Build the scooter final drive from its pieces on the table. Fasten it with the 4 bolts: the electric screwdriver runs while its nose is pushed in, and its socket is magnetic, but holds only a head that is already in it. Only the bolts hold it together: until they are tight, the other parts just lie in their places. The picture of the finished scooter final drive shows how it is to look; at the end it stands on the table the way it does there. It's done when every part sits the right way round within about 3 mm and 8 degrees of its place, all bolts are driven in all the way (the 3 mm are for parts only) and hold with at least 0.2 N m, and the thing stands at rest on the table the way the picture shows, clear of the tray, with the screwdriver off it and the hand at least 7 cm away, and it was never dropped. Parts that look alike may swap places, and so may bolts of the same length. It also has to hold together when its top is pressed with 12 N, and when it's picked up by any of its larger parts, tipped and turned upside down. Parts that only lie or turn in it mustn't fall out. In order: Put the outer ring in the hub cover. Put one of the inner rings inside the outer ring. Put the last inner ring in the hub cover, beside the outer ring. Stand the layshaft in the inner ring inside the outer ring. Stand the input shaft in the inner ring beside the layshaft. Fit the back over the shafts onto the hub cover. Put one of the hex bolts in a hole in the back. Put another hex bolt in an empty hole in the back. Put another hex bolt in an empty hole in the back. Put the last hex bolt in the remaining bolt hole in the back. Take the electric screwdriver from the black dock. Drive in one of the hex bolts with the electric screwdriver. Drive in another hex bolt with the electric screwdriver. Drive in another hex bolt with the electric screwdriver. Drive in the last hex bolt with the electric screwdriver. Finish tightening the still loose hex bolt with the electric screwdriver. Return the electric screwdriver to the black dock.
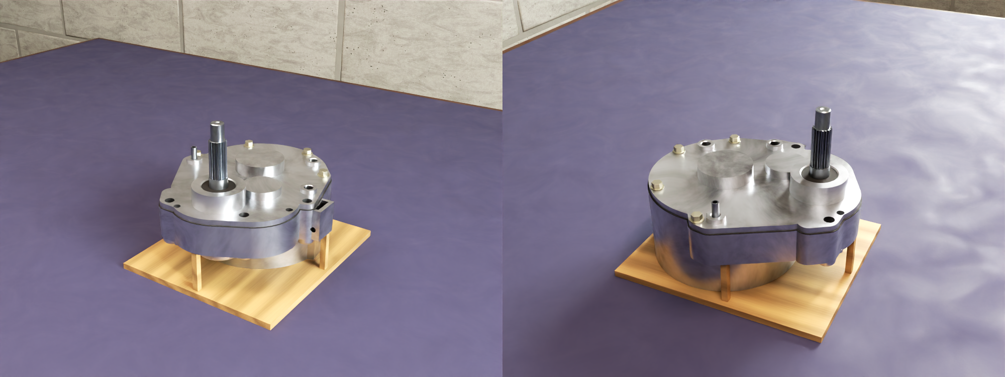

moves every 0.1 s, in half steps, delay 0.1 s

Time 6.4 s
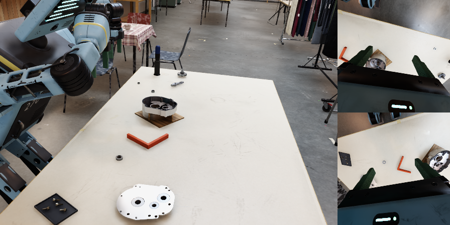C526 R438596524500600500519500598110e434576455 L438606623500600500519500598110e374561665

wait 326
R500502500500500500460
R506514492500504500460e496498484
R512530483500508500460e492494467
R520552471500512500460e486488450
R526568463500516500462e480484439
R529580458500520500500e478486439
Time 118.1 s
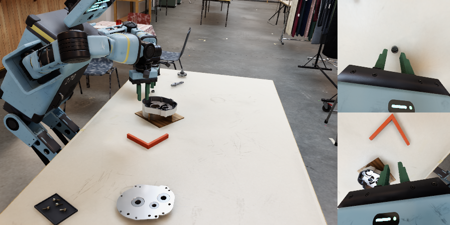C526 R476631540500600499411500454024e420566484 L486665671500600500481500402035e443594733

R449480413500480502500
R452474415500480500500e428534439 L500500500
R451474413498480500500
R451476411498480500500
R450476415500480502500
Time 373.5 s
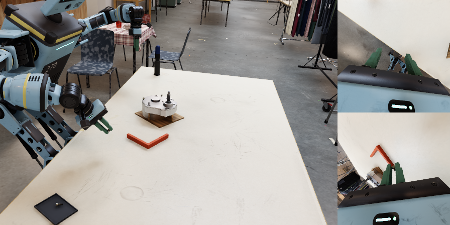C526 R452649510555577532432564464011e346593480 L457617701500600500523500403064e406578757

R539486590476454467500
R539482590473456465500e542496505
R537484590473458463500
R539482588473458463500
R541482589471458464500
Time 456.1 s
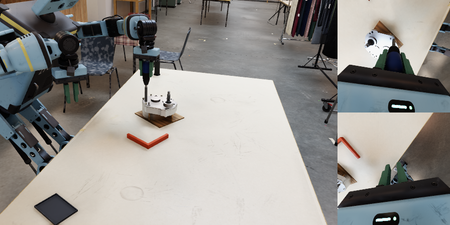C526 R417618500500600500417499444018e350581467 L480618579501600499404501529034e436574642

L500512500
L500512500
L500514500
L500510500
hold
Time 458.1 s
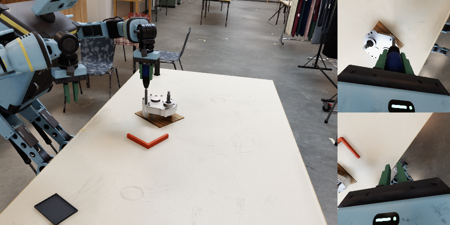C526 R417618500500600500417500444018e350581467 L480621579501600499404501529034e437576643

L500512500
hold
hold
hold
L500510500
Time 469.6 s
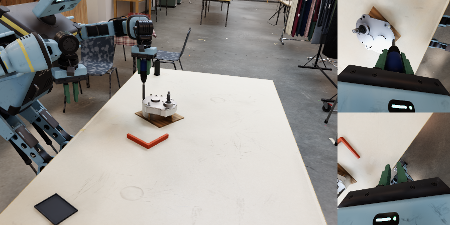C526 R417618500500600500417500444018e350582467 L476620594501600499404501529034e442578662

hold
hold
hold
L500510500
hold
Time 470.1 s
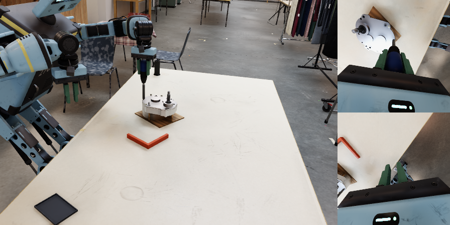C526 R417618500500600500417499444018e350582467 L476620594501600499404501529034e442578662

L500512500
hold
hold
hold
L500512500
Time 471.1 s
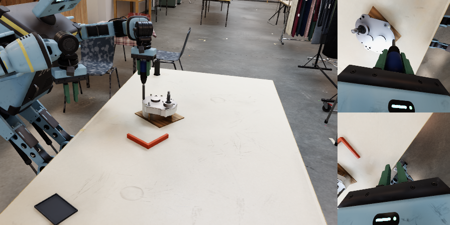C526 R417618500500600500417500444018e350582467 L476621594501600499404501529034e442578663

hold
hold
L500512500
hold
hold
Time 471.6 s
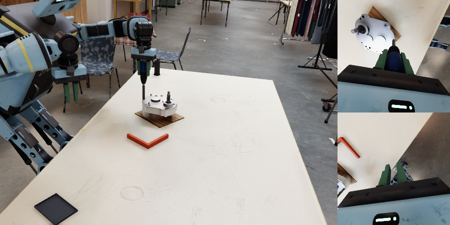C526 R417618500500600500417500444018e350582467 L476621594501600499404501529034e443579663

hold
L500512500
hold
hold
hold
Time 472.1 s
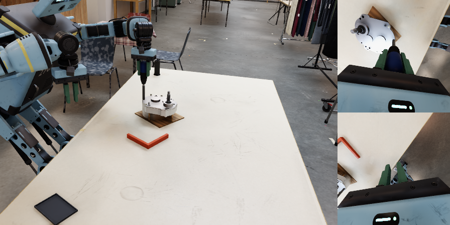C526 R417618500500600500417500444018e350582467 L476622594501600499404501529034e443579663

L500512500
hold
L500512500
hold
hold
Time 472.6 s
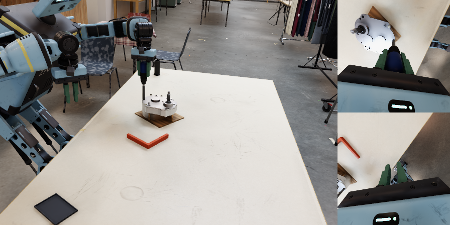C526 R417618500500600500417500444018e350582467 L476622594501600499404501528034e443579663

L500512500
hold
hold
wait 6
Le505540495
hold
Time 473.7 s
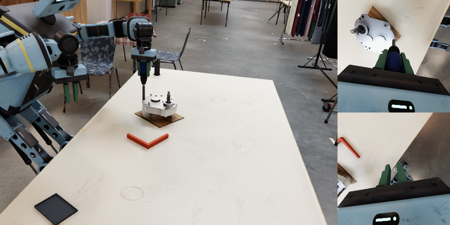C526 R417618500500600500417500444018e350583467 L476622594501600499404501529034e443582662

hold
hold
hold
hold
hold
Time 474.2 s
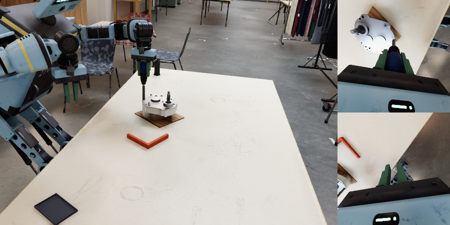C526 R417618500500600500417500444018e350583467 L476622594501600499404501529034e443583662

hold
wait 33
L500506500
L500488500
L500466502
L504446507e493460497
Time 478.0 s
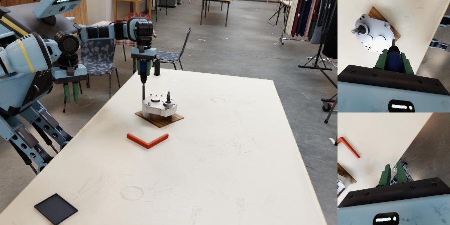C526 R417618500499600500417499444018e350583467 L477619594500600499404501529034e443581662

L511436520e491448504
Re500500500 L526448543502500500500
L538474557
L536496551
L525532539
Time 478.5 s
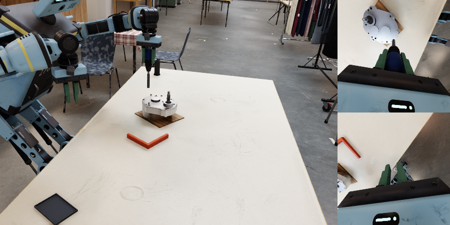C526 R417618500499600500417499444018e350582467 L483609605500600500404500529034e442574667

L513534520
L503528505
L500514500
L500502500
hold
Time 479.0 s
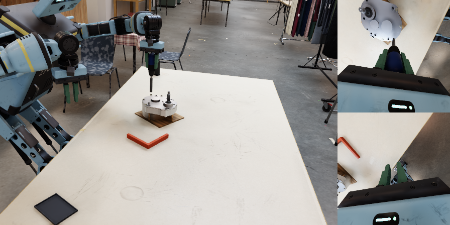C526 R417618500500600500417499444018e350582467 L485615607500600500404500529034e443577669

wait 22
L498500500
L498506500
L500512500
L500512500
L500512500
L500510500
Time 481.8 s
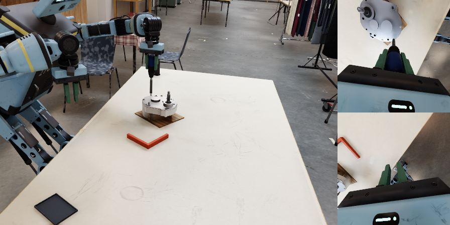C526 R417618500500600500417499444018e350582467 L485618607500600500404500529034e443578670

L498510500
L498512500
L498506500
L500508500
L500508500
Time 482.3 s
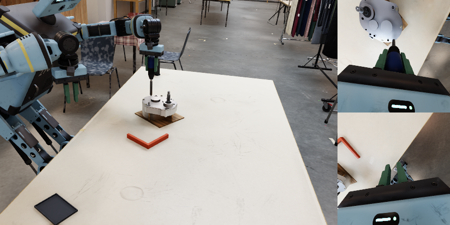C526 R417618500500600500417500444018e350582467 L485620607501600500404501529034e443579671

L500510500
hold
hold
L500510500
hold
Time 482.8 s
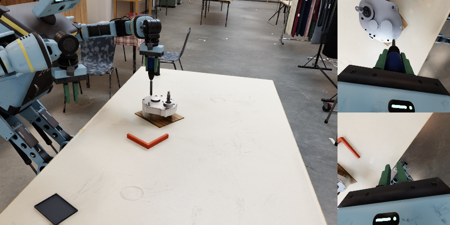C526 R417618500500600500417499444018e350582467 L485620607501600500404501529034e443579671

L500510500
hold
L500510500
hold
L500510500
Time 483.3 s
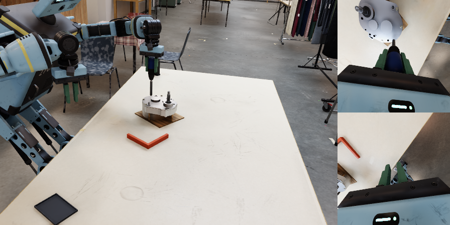C526 R417618500500600500417500444018e350582467 L485621607501600500404501529034e443580671

L500510500
hold
L500510500
L500512500
hold
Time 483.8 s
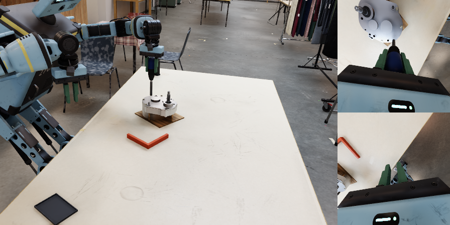C526 R417618500500600500417500444018e350582467 L485621607501600500404501529034e443580671

hold
hold
hold
L500510500
hold
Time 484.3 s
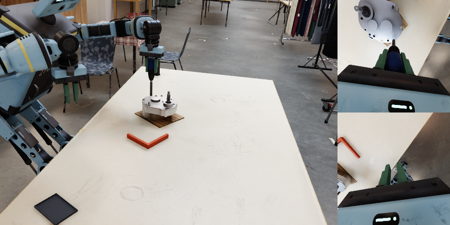C526 R417618500500600500417500444018e350582467 L485621607501600500404501529034e443580671

L500512500
hold
hold
hold
hold
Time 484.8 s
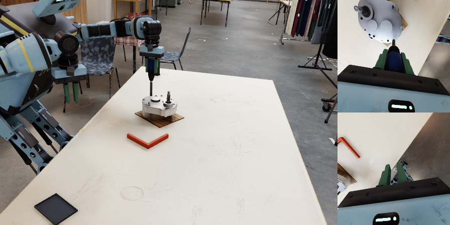C526 R417618500500600500417500444018e350582467 L485622607501600500404501529034e443580671

L500510500
hold
L500512500
hold
hold
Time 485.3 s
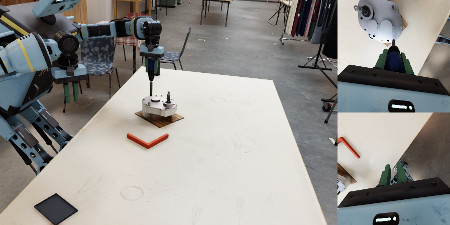C526 R417618500500600500417500444018e350582467 L485622607501600500404501528034e443580671

hold
hold
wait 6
Le505538497
Re500500500
L500512500e502518500
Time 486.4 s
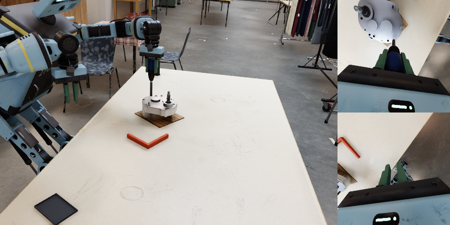C526 R416618500499600500417499444018e350583467 L485622607501600500404501529034e444584670

hold
hold
hold
L498502500
L498482500
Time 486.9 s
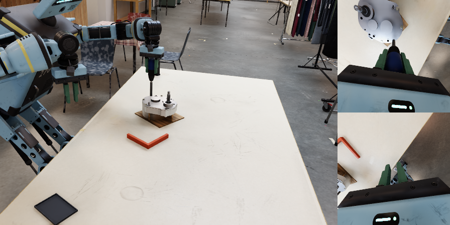C526 R417618500500600500417500444018e350583467 L485622607501600500404501529034e444584670

L504460499500496502500
L512438499500486502500e491450478
Re500500500 L526436498500472500500
L543454498500452498500
L551486499500444498500
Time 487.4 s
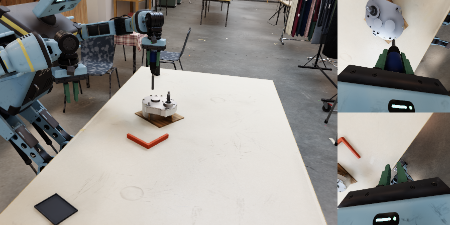C526 R417618500500600500417499444018e350583467 L489610607500600500401500513034e442576662

L551506499500446498500
L537530502500458498500
L518538500500478498500
L506530501
L502514500
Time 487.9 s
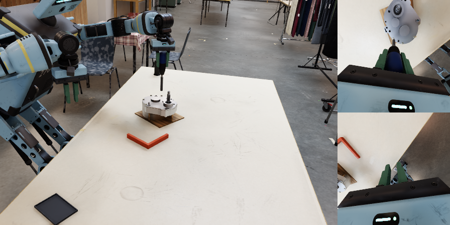C526 R417618500500600500417499444018e350583467 L499615607501600500403501477034e441578656

L500502500500500500500
hold
hold
hold
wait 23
L499502502
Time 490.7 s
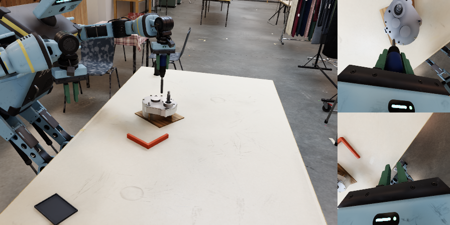C526 R417618500500600500417499444018e350583467 L499616607501600500403501477034e441578656

L499508502
L500512502
L500512500
L500512498
L500510498
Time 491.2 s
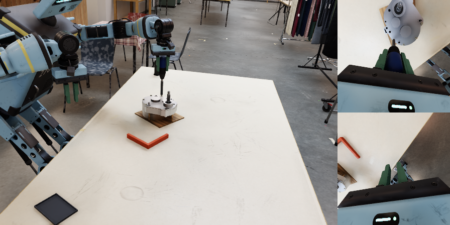C526 R417618500500600500417499444018e350583467 L499620607501600500403501477034e442580658

L500510500
L500512500
hold
L500506500
R500500500 L500508500
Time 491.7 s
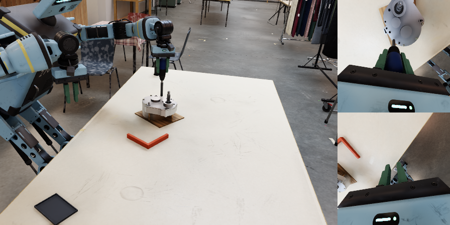C526 R417618500500600500417500444018e350583467 L499621607501600500403501477034e442581658

L500508500
L500508500
L501510498
hold
hold
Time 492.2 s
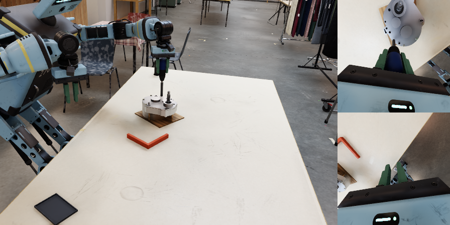C526 R417618500500600500417500444018e350583467 L499621607501600500403501477034e442581658

L500510500
hold
hold
hold
L501510498
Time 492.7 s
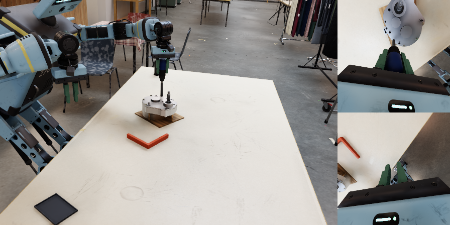C526 R417618500500600500417500444018e350583467 L499622607501600500403501477034e442581658

hold
L500510500
L500510498
hold
hold
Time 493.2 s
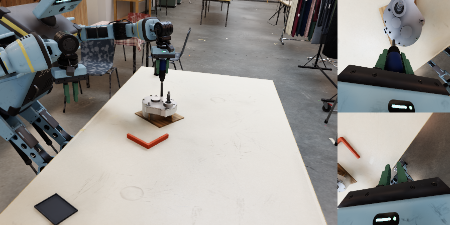C526 R417618500500600500417500444018e350583467 L499622607501600500403501477034e442582658

hold
L500512500
hold
hold
hold
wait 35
